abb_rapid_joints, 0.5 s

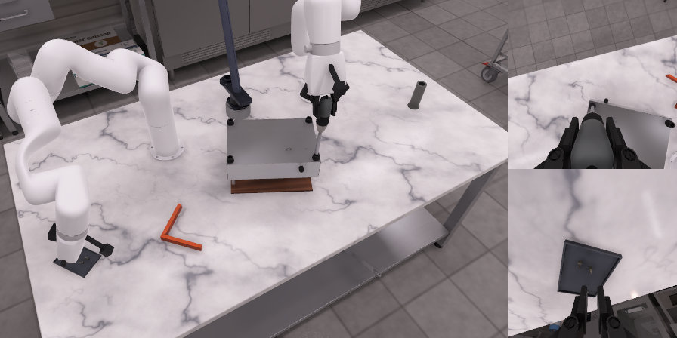R joints 71 -56 -103 118 -80 77 -49, 374 -726 58, -20 -28 -94, 81 -59 1, 13. L joints 5 -7 32 108 -4 60 25, 479 23 360, 32 -8 -94, -25 -97 0, 36. Camera 1110 -552 1049, -58 33 -75, 49 87 0
T_ROB_R: MoveAbsJ [70.9,-56.4,-103.2,117.6,-80.4,77.1,-49.3], vmax, fine, tool0;
T_ROB_R: g_MoveTo 13.0;
T_ROB_L: MoveAbsJ [4.7,-7.2,32.5,107.8,-4.3,60.5,24.6], vmax, fine, tool0;
T_ROB_L: g_MoveTo 36.1;

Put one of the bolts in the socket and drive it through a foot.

T_ROB_L: MoveAbsJ [4.8,-7.4,32.4,108.5,-4.3,59.9,24.6], vmax, fine, tool0;
T_ROB_L: g_MoveTo 26.2;
